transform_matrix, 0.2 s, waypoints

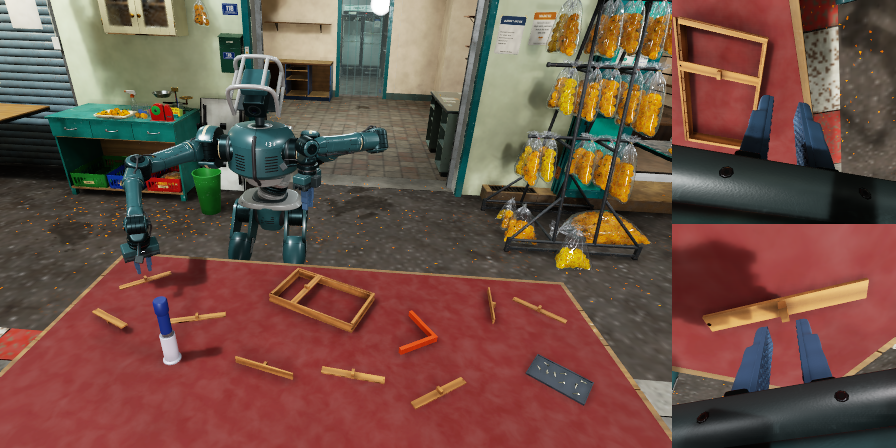R 536 -313 813, -20 -17 -97, 64 -77 0, 24. L 400 250 1037, 0 1 -100, -92 40 0, 21. Base. Camera 1646 427 1625, -88 -5 -47, -8 100 3
right matrix: 0.743 0.639 -0.199 0.536 0.615 -0.770 -0.170 -0.313 -0.262 0.004 -0.965 0.813; gripper: 0.024
left matrix: -0.403 -0.915 0.005 0.400 -0.915 0.403 0.006 0.250 -0.008 -0.002 -1.000 1.037; gripper: 0.021
base: 0.000 0.000 0.000

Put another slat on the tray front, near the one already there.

right matrix: 0.735 0.649 -0.195 0.534 0.626 -0.761 -0.171 -0.317 -0.259 0.003 -0.966 0.785
left matrix: -0.403 -0.915 0.007 0.400 -0.915 0.403 0.020 0.250 -0.021 0.002 -1.000 1.037
